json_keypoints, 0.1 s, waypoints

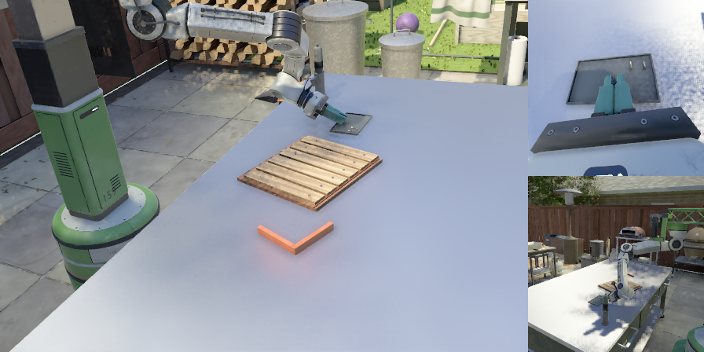R 740 368 783, 89 8 -46, 9 -100 0, 6. Base. Camera 1344 -1214 1559, -44 75 -50, 89 45 -10
{"arm": {"points": [634.0, 358.5, 837.5, 739.2, 380.6, 782.7, 741.5, 354.7, 782.7]}, "base": [0.0, 0.0, 0.000]}

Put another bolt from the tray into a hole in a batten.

{"arm": {"points": [639.5, 341.0, 885.3, 740.2, 357.2, 821.0, 741.1, 333.7, 820.9]}, "base": [-0.1, -0.2, 0.000]}
